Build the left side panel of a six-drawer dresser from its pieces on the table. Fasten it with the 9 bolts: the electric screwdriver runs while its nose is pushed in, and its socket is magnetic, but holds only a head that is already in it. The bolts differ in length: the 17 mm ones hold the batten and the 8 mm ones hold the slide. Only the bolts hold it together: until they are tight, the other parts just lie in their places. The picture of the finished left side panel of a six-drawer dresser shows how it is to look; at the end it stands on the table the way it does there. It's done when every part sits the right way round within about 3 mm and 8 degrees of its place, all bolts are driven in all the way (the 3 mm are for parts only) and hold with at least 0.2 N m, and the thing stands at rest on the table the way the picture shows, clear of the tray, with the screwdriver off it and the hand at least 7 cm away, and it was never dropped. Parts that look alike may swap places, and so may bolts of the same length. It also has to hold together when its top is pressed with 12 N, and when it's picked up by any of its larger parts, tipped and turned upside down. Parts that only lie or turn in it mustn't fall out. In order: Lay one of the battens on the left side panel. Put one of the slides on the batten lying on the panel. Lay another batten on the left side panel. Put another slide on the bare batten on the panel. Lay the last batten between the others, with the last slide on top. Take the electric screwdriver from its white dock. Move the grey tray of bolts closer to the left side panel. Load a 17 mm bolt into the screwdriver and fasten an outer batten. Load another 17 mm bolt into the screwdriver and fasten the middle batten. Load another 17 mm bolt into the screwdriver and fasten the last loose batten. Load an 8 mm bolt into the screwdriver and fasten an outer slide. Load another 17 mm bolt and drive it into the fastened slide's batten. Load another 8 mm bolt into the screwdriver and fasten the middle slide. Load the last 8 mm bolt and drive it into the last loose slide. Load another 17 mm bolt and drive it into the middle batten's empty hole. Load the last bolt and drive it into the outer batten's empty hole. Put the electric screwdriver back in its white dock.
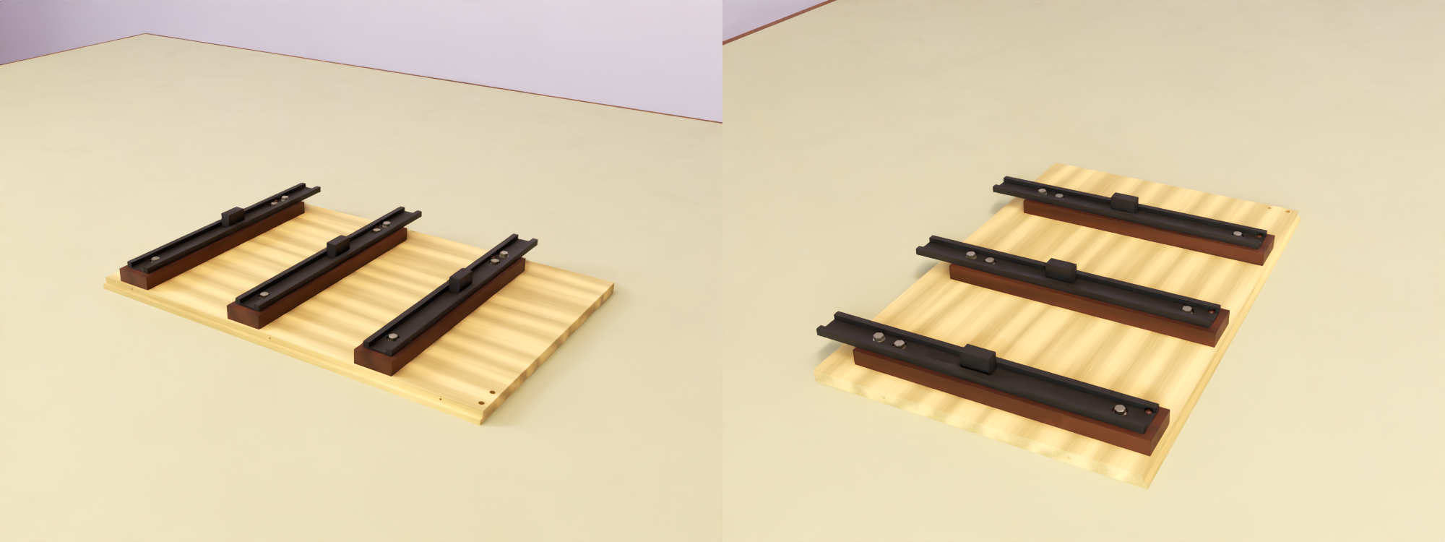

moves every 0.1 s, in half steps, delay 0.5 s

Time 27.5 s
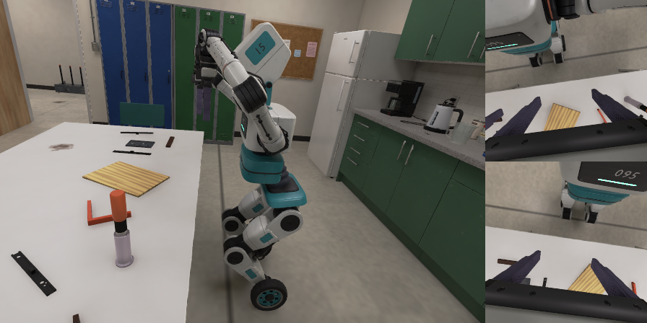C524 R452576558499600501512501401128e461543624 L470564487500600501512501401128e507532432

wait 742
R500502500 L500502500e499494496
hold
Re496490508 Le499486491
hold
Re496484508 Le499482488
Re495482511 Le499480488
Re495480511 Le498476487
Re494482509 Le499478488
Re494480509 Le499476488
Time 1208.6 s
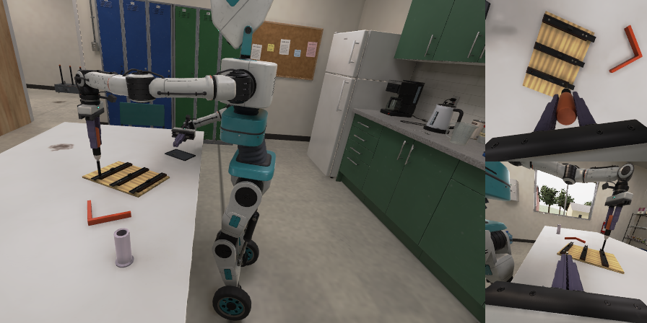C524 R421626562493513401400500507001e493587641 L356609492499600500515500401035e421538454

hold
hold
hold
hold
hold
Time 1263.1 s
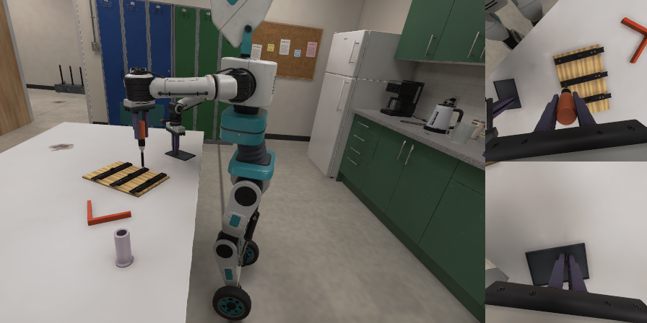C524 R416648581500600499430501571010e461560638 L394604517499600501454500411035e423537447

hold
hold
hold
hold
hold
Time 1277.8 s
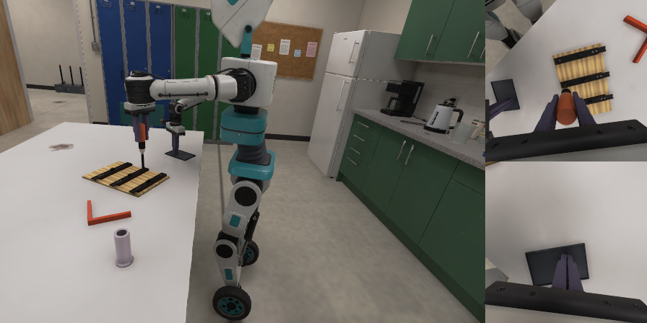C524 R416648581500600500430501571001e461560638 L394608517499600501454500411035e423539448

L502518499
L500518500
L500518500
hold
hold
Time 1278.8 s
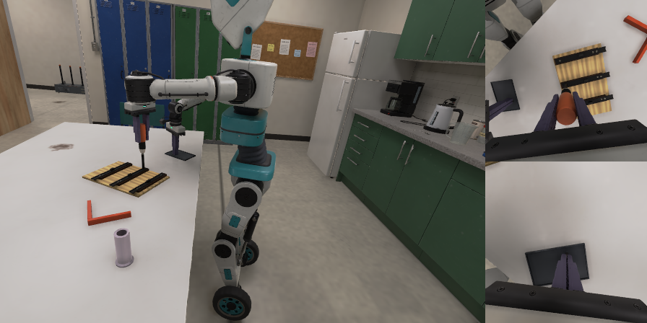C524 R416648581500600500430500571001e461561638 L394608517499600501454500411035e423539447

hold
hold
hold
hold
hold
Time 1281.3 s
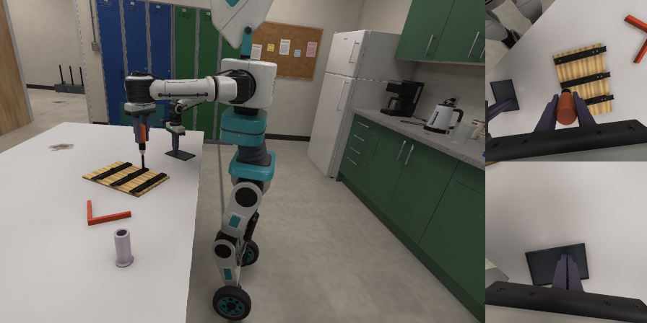C524 R416648581500600500430501571001e461561638 L394609517499600501454500411035e423539447

R501474497495496496500 L498512501
R503462491488488489500 L499514498
R507462486476480482500
R511466481463470474500
R511472476452464474500
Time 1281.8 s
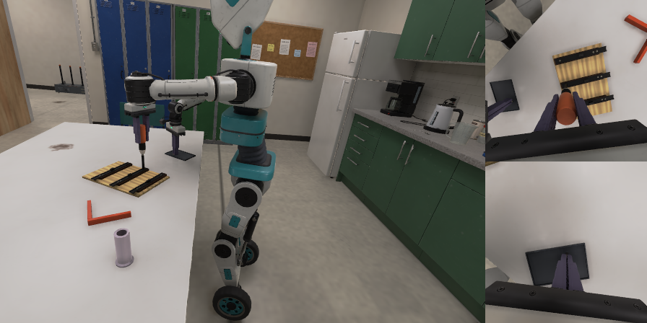C524 R416647581500600500430501571001e461561639 L394609517499600501454500411035e423539447

R510474472445466479500
R510476472441470487500
R510476472436472494500
R508476473435478503500
R505476475435486510500
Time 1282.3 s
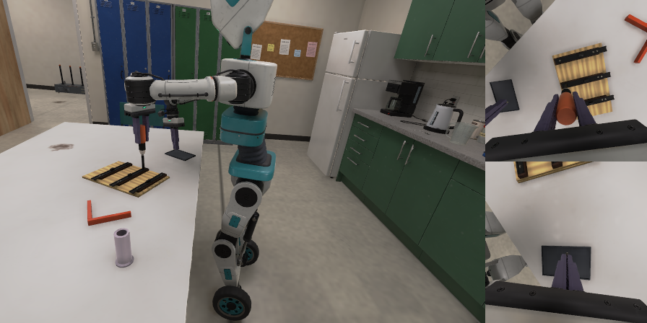C524 R418638578518596480420526554001e462558640 L394609517499600501454500411035e423539447

R502478474437494518500
R502482474439500524500
R501484476442508532500
R497486478445516537500
R497488481452520539500
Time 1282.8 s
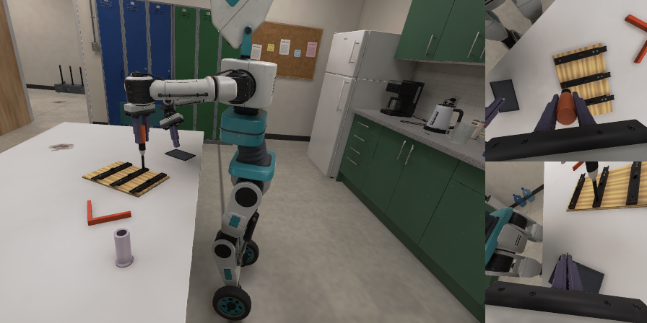C524 R421631571534570437414550509001e465566640 L394609517499600501454500411035e423539447

R495490482460526541500
R494494487470524534500
R494496492479518523500
R496498493488510515500
hold
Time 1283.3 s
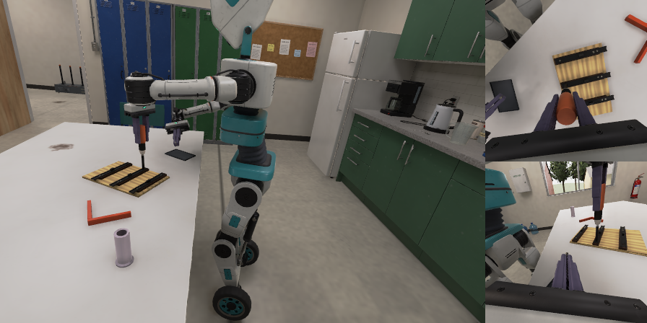C524 R421626564515533407403524493001e479578642 L394609517499600501454500411035e423539447

R499502498
hold
hold
hold
hold
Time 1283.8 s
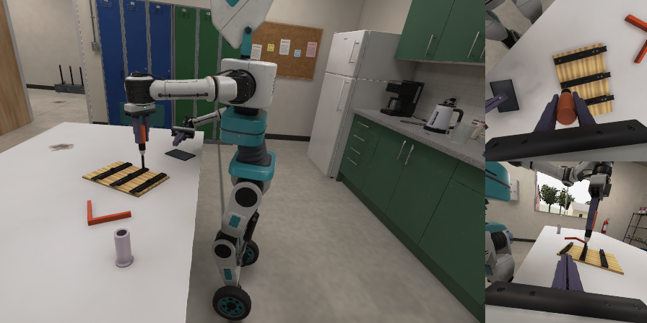C524 R420625562494513401400499506001e493587641 L394609517499600501454500411035e423539447

hold
hold
hold
hold
hold
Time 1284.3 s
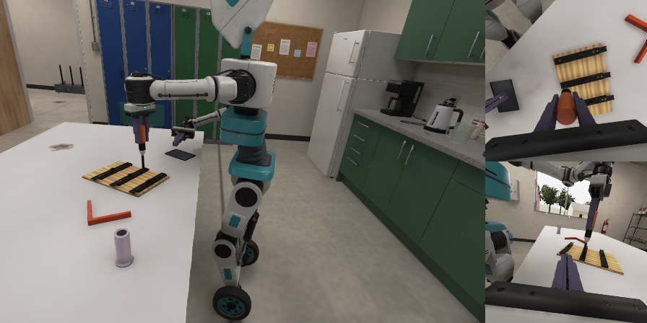C524 R420625562494513401400499506001e492587641 L394609517499600501454500411035e423539447

hold
hold
hold
hold
hold
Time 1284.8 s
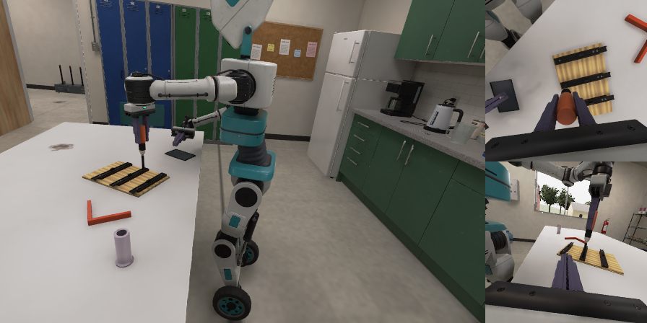C524 R420625562494514401400499506001e492587641 L394609517499600501454500411035e423539447

hold
hold
hold
hold
hold
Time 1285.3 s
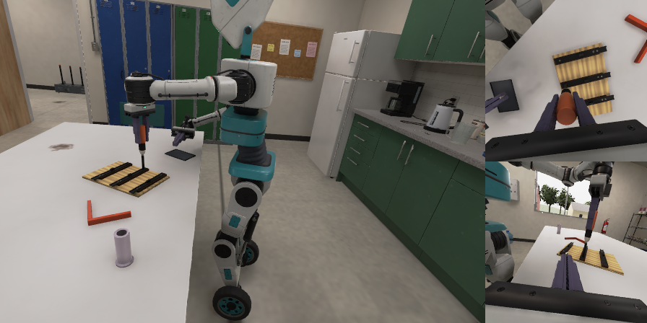C524 R420625562494514401400499506001e492587641 L394609517499600501454500411035e423539447

hold
hold
hold
hold
hold
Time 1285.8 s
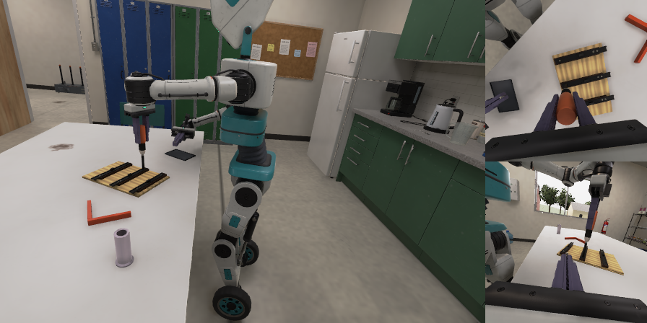C524 R420625562494514401400499506001e492587641 L394609517499600501454500411035e423539447

hold
hold
hold
hold
hold
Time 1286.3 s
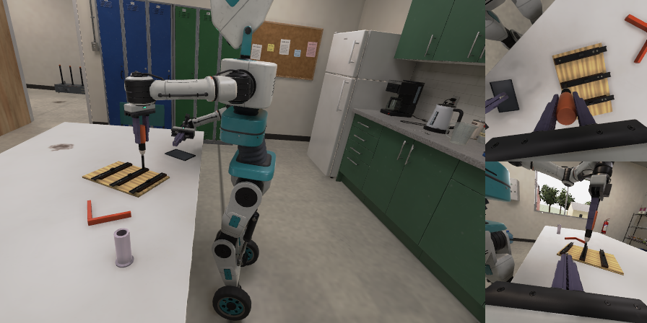C524 R420625562494514401400499506001e492587641 L394609517499600501454500411035e423539447

hold
hold
hold
hold
hold
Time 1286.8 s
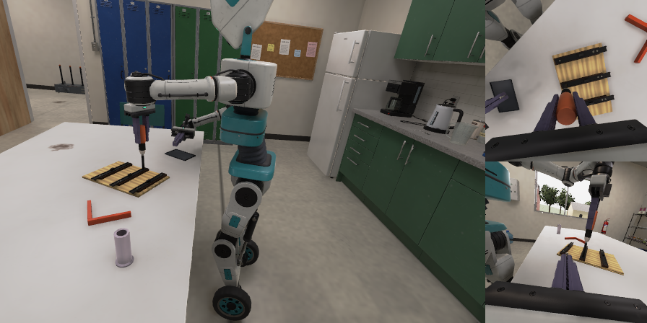C524 R420625562494514401400499506001e492587641 L394609517499600501454500411035e423539447

hold
hold
hold
hold
hold
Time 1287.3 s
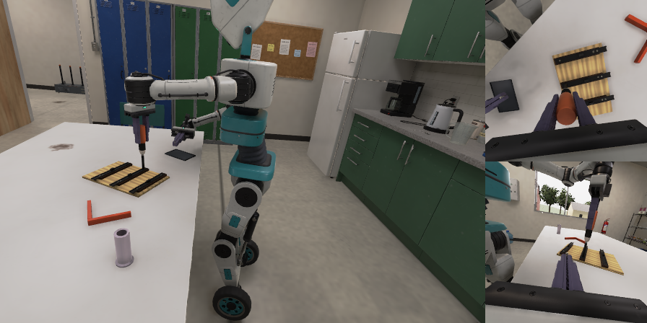C524 R420625562494514401400499506001e492587641 L394609517499600501454500411035e423539447

hold
hold
hold
hold
hold
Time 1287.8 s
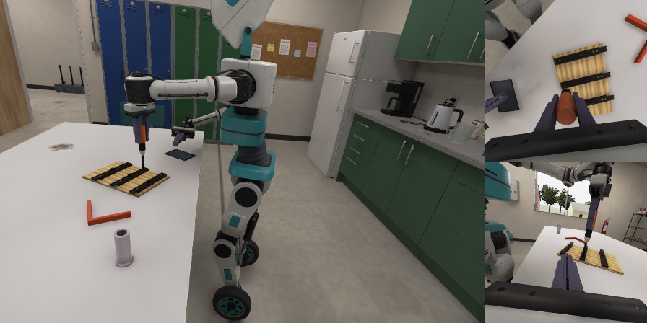C524 R420625562494514401400499506001e492587641 L394609517499600501454500411035e423539447

hold
hold
hold
hold
hold
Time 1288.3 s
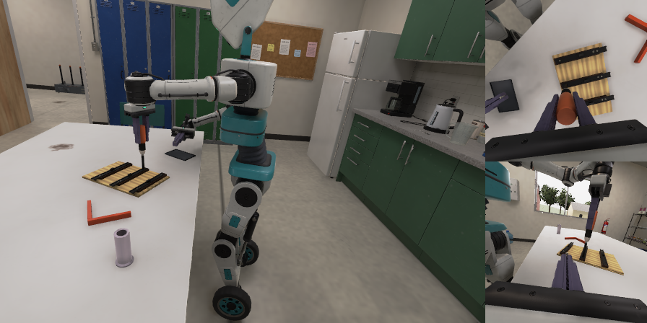C524 R420625562494514401400499506001e492587641 L394609517499600501454500411035e423539447

hold
hold
hold
hold
L500510500
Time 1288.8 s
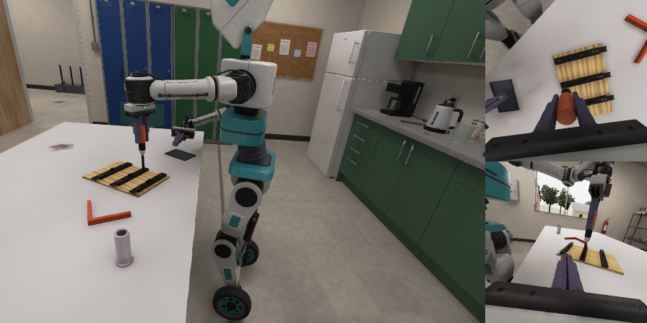C524 R420625562494514401400499506001e492587641 L394609517499600501454500411035e423539447

L500508500500498500500
L500504500500496500500
L500498500500494500500
L502488499500494500500
L503476501500494500500
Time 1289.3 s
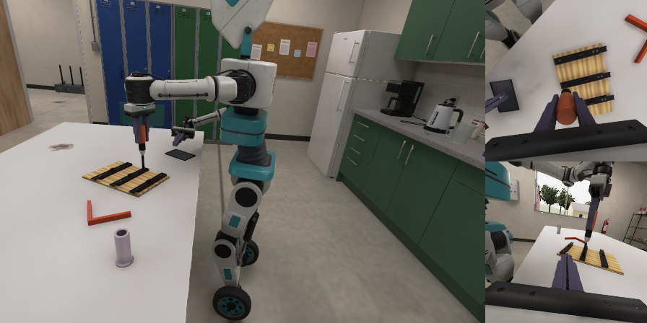C524 R420625562494514401400499506001e492587641 L394609517499600501454500411035e423539447

R500500500500502500500 L505454504
L508442512500496500500
L514444532500492500500
L525452553500486500500
L534456569498482501500e487474557
